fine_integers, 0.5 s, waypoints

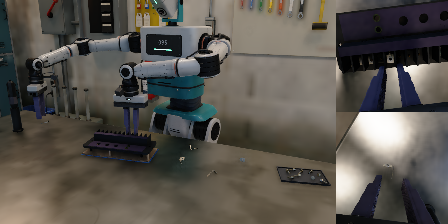R 481 -526 44, 0 0 -100, 79 61 0, 40. L 435 51 60, -1 0 -100, 38 -93 0, 21. Base. Camera 1260 807 495, -78 -55 -29, -57 82 0
48103,-52560,4428,13867,28156,-17,4030,43523,5114,5974,-30823,-6001,86,2131,0,0,0

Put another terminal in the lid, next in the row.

47988,-52396,3828,13868,28157,-15,1330,43528,5109,5940,-30827,-5996,80,1966,-57,0,-4
